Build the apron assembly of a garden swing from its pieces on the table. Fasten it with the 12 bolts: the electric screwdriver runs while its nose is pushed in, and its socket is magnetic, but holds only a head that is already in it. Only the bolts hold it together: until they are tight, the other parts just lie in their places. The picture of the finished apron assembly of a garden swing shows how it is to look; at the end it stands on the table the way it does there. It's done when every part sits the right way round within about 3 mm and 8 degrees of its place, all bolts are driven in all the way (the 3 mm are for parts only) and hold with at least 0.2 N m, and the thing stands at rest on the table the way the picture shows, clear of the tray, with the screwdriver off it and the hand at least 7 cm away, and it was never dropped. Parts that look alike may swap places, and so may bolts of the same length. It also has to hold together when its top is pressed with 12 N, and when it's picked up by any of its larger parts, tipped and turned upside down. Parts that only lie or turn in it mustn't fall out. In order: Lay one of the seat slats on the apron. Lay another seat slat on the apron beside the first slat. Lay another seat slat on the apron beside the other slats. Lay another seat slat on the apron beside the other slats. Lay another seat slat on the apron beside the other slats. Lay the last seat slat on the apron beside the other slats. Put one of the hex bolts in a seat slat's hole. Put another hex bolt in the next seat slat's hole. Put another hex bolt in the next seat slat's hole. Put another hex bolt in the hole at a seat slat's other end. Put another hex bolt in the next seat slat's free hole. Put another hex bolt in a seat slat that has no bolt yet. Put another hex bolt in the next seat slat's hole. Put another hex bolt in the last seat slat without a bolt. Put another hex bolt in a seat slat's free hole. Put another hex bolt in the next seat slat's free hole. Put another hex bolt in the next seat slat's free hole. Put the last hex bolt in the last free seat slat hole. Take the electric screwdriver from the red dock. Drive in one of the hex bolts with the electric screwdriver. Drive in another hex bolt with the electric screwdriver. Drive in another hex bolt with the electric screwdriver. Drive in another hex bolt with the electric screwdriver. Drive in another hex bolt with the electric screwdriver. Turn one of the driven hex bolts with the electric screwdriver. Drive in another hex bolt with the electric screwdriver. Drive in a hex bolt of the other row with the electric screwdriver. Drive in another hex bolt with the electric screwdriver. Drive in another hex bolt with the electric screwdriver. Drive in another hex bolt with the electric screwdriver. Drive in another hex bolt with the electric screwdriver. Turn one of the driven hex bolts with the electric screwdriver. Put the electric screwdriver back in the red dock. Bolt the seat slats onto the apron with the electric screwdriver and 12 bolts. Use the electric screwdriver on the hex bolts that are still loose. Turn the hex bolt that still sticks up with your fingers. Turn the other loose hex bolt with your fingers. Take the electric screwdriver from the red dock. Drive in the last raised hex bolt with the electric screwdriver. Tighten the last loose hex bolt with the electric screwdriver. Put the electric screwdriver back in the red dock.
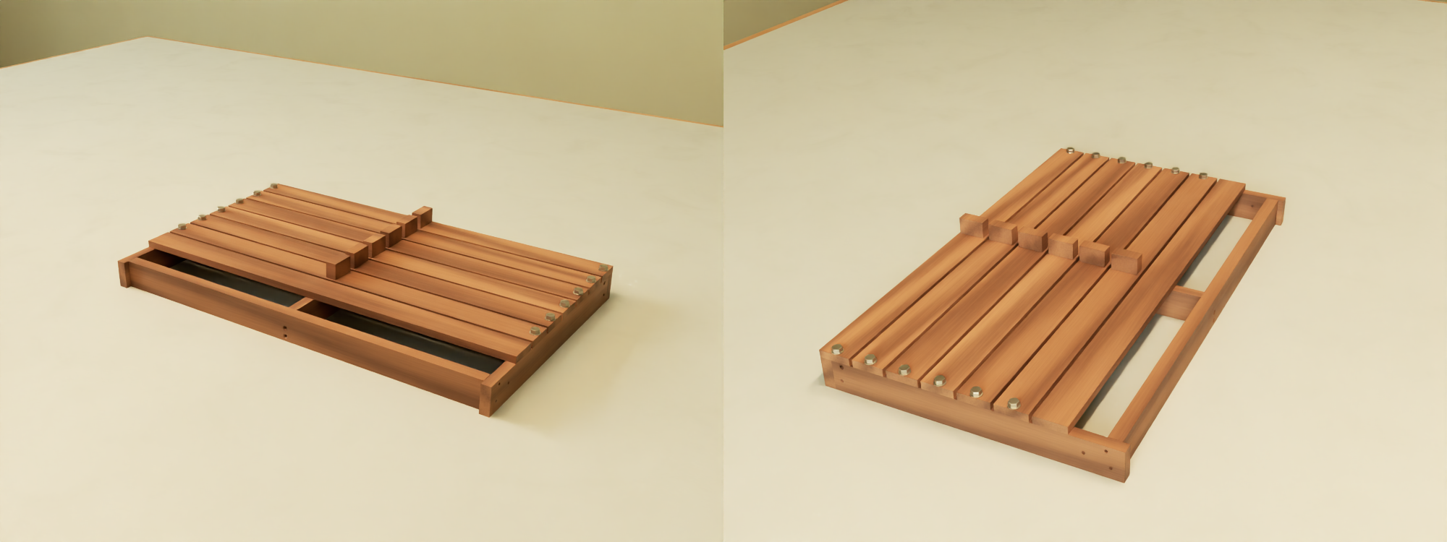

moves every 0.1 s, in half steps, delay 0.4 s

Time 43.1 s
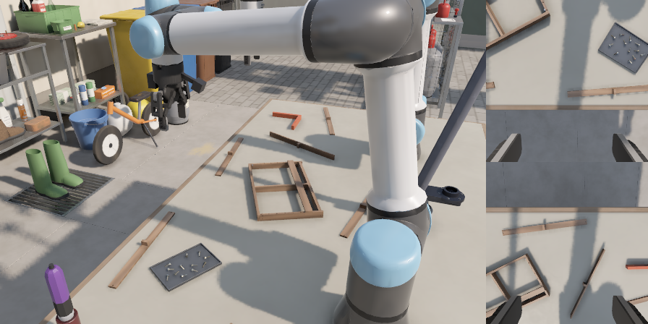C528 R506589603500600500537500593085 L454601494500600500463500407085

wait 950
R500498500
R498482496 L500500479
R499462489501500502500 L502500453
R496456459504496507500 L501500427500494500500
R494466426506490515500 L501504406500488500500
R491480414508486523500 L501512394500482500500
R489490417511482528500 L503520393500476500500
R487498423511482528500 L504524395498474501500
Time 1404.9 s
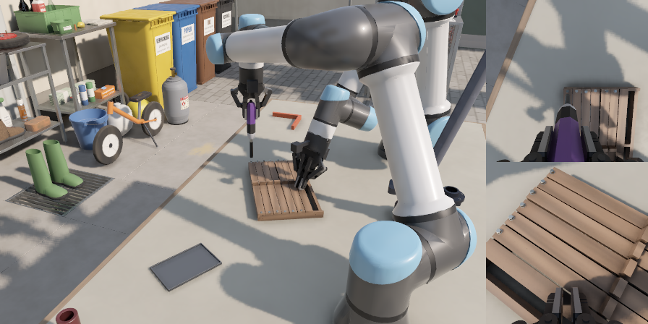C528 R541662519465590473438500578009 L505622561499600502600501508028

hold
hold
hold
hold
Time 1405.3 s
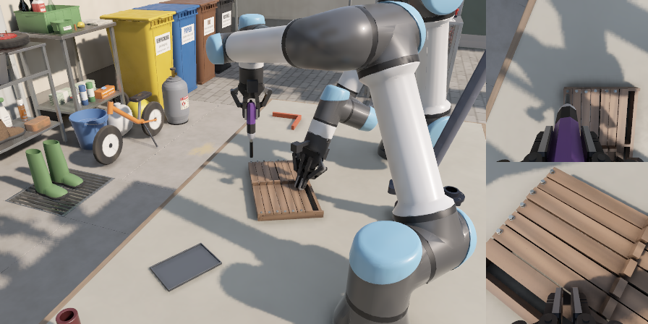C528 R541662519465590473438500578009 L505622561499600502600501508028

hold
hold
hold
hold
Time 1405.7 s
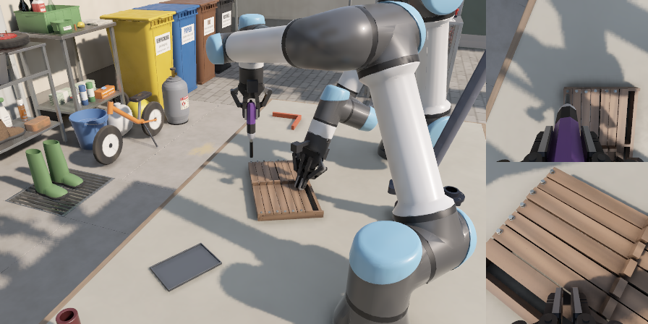C528 R541662519465590473438500578009 L505622561499600502600501508028

hold
hold
hold
hold
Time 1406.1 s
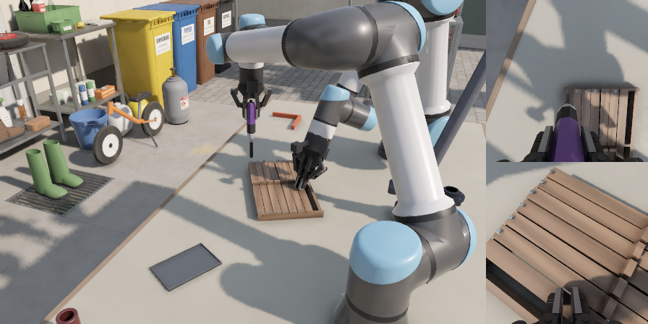C528 R541662519465590473438500578009 L505622561499600502600501508028

hold
hold
hold
hold
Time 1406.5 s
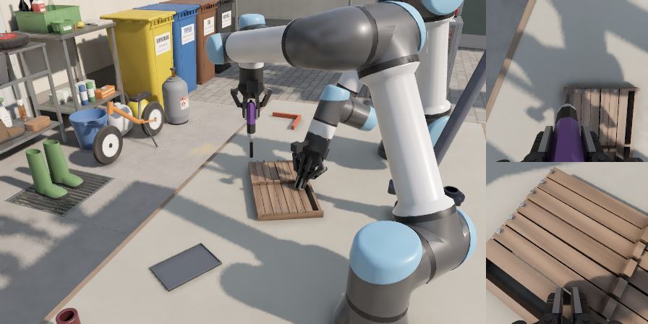C528 R541662519465590473438500578009 L505622561499600502600501508028

hold
hold
hold
hold
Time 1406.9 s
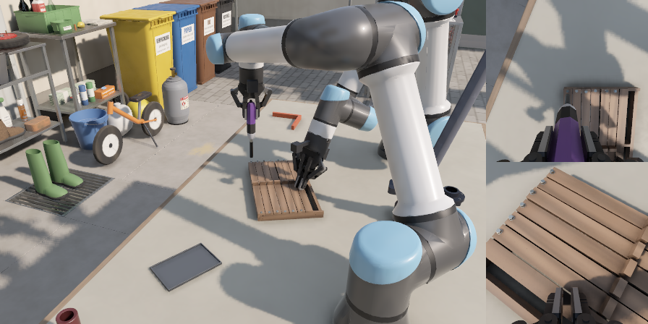C528 R541662519465590473438500578009 L505622561499600502600501508028

hold
hold
hold
hold
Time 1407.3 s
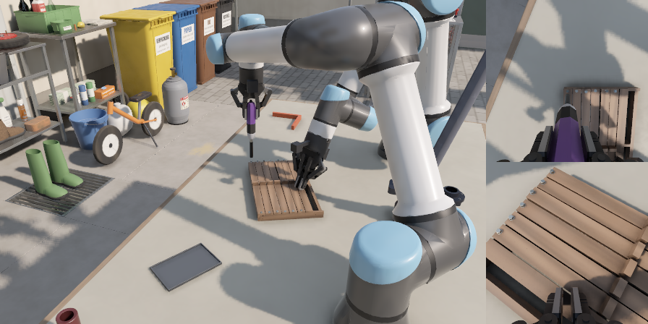C528 R541662519465590473438500578009 L505622561499600502600501508028

hold
hold
hold
hold
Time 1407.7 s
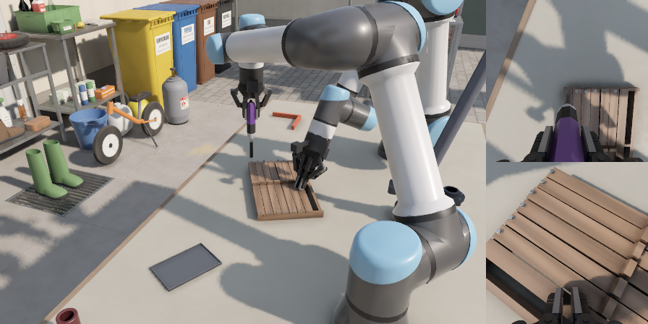C528 R541662519465590473438500578009 L505622561499600502600501508028

hold
hold
hold
hold
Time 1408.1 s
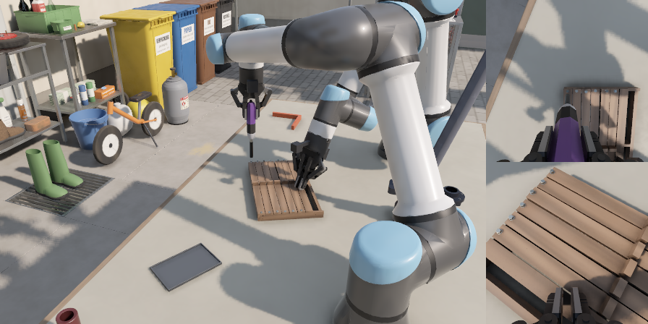C528 R541662519465590473438500578009 L505622561499600502600501508028

hold
hold
hold
hold
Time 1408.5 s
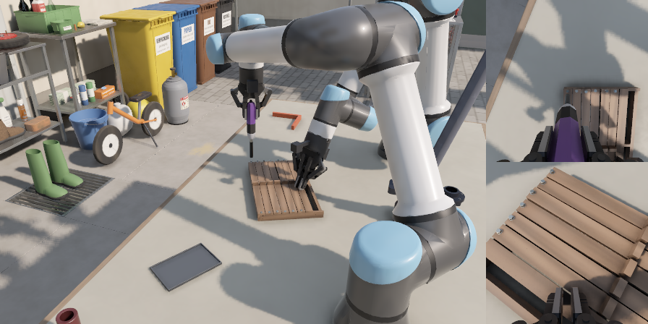C528 R541662519465590473438500578009 L505622561499600502600501508028

hold
hold
hold
hold
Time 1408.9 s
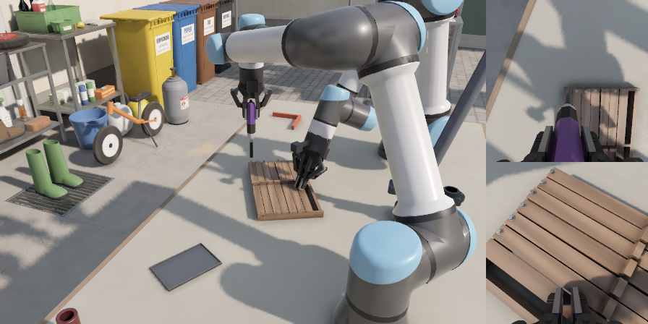C528 R541662519465590473438500578009 L505622561499600502600501508028

hold
hold
hold
hold
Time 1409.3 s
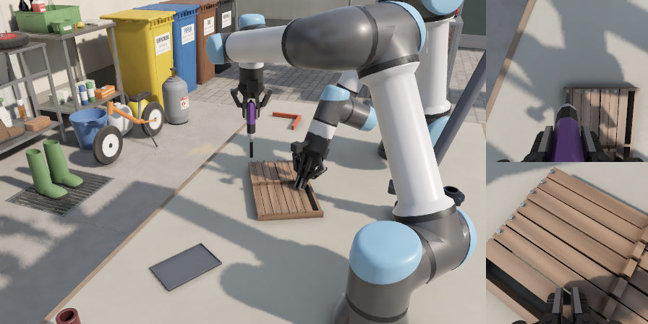C528 R541662519465590473438500578009 L505622561499600502600501508028

hold
hold
hold
hold
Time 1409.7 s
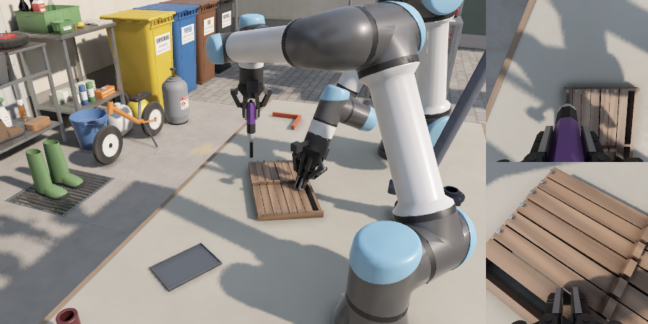C528 R541662519465590473438500578009 L505622561499600502600501508028

hold
hold
hold
hold
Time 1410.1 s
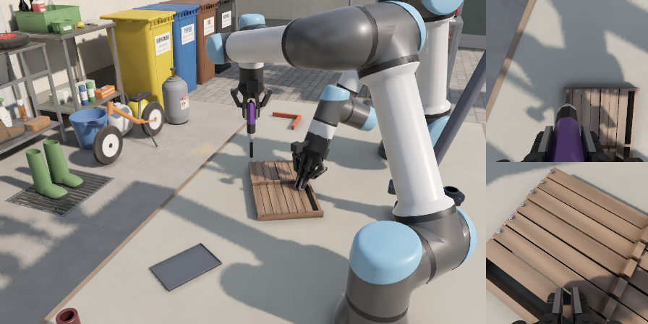C528 R541662519465590473438500578009 L505622561499600502600501508028

hold
hold
hold
hold
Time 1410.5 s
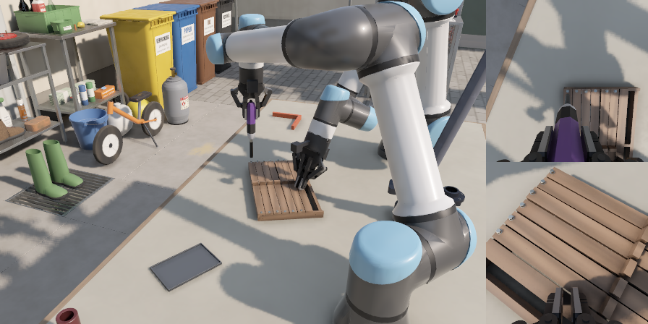C528 R541662519465590473438500578009 L505622561499600502600501508028

hold
hold
hold
hold
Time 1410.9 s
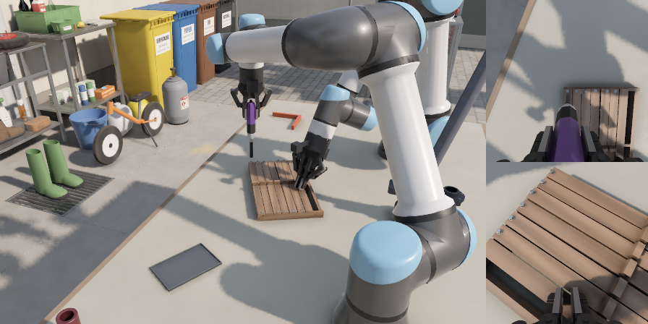C528 R541662519465590473438500578009 L505622561499600502600501508028

hold
hold
hold
hold
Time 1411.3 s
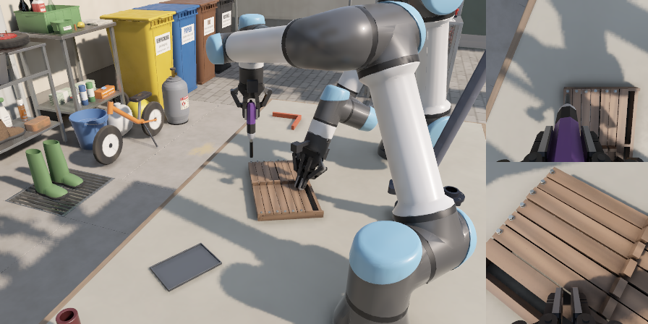C528 R541662519465590473438500578009 L505622561499600502600501508028

hold
hold
hold
hold
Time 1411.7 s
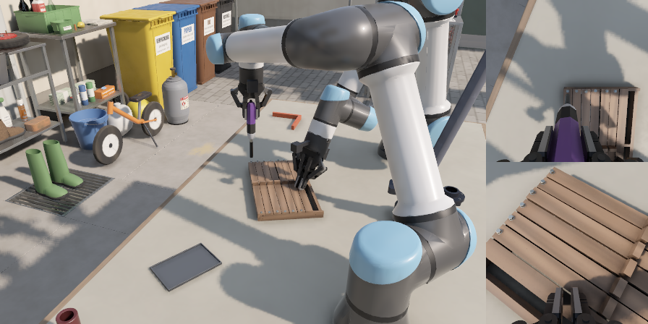C528 R541662519465590473438500578009 L505622561499600502600501508028

hold
hold
hold
hold
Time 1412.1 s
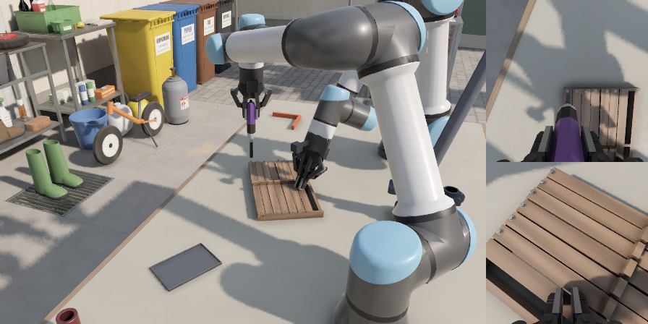C528 R541662519465590473438500578009 L505622561499600502600501508028

hold
hold
hold
hold
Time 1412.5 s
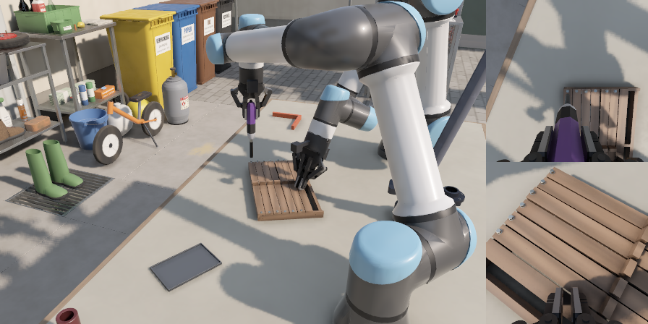C528 R541662519465590473438500578009 L505622561499600502600501508028

hold
hold
hold
hold
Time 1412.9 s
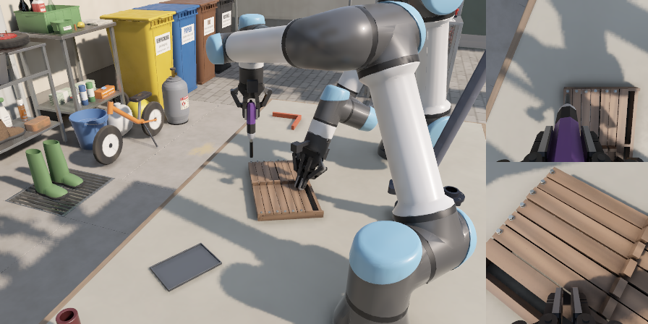C528 R541662519465590473438500578009 L505622561499600502600501508028

hold
hold
hold
hold
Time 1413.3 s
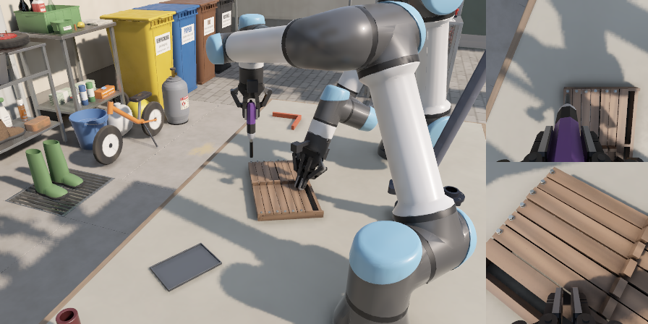C528 R541662519465590473438500578009 L505622561499600502600501508028

hold
hold
hold
hold
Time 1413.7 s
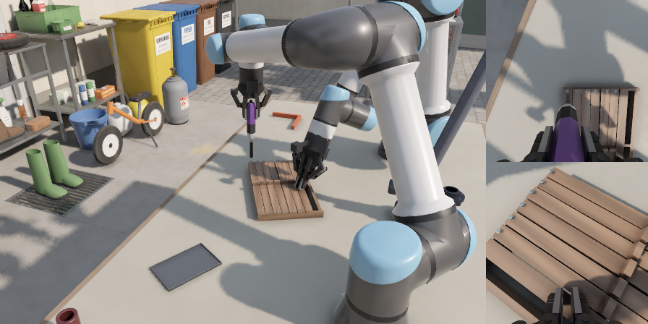C528 R541662519465590473438500578009 L505622561499600502600501508028

hold
hold
hold
hold
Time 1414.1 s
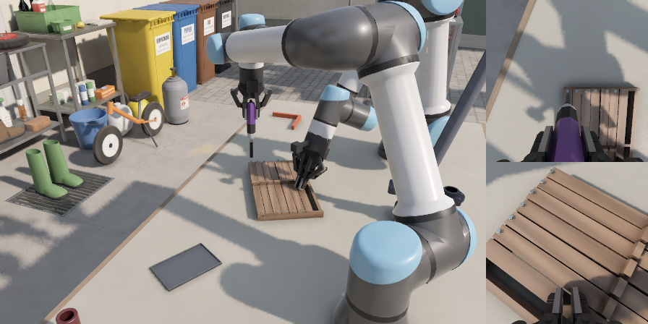C528 R541662519465590473438500578009 L505622561499600502600501508028

hold
hold
hold
hold
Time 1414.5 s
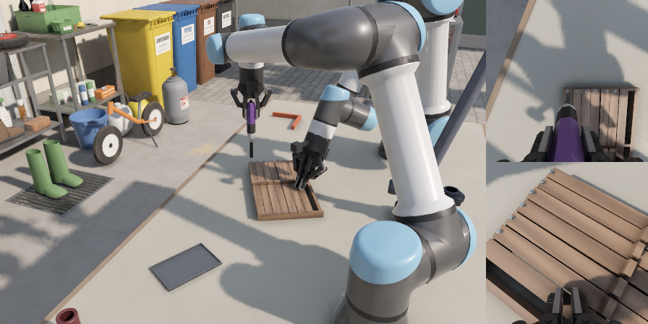C528 R541662519465590473438500578009 L505622561499600502600501508028

hold
hold
hold
hold
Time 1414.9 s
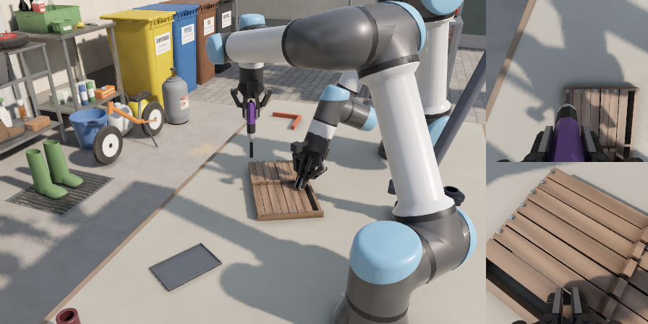C528 R541662519465590473438500578009 L505622561499600502600501508028

hold
hold
hold
hold
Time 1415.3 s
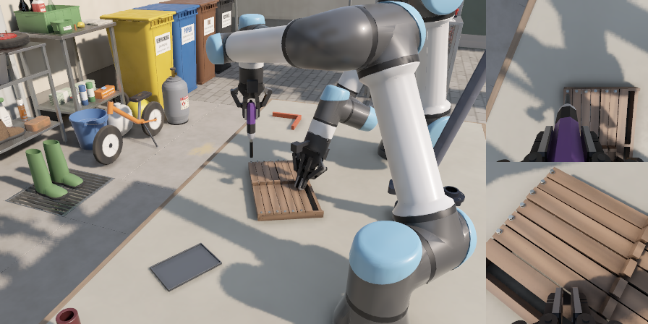C528 R541662519465590473438500578009 L505622561499600502600501508028

hold
hold
hold
hold
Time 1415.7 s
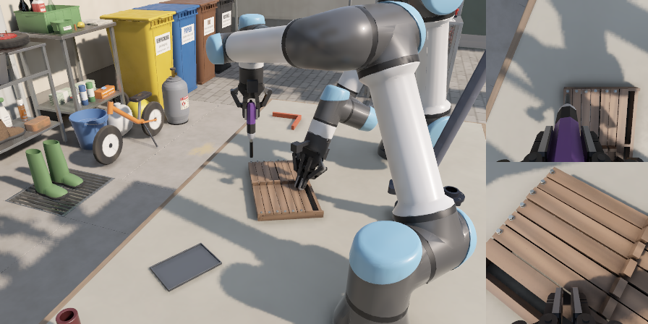C528 R541662519465590473438500578009 L505622561499600502600501508028

hold
hold
hold
hold
